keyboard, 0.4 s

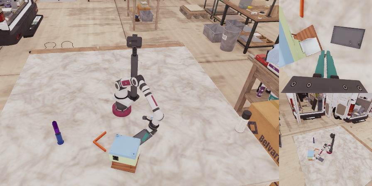R 72 1177 941, -37 93 -4, 62 28 73, 6. Camera 1292, 2 63 78, 100 -3 0

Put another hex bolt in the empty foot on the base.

> d7 r36 s26 i3 q13 j9 x6
